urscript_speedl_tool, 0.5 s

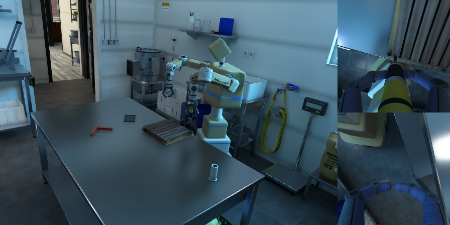R 44 772 2345, -1 100 0, -97 -1 -23, 6, tips 0 -12 130, 0 11 130. L 225 740 1804, 1 100 -3, -82 3 57, 23, tips 0 22 130, 0 -18 130. Base. Camera 894, 3 37 93, 100 -7 0

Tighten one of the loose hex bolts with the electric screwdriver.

speedl(in_tool([-0.001, -0.001, 0.000, 0.00, 0.00, 0.00]), a=5) # right
rq_move(243) # right
set_thumb([0.000, 0.000, 0.000]) # right
set_index([0.000, 0.000, 0.000]) # right
speedl(in_tool([-0.001, 0.000, 0.016, 0.00, 0.00, 0.00]), a=5) # left
rq_move(237) # left
set_thumb([0.000, 0.000, 0.000]) # left
set_index([0.000, 0.000, 0.000]) # left
set_base([0.000, 0.000, 0.000])
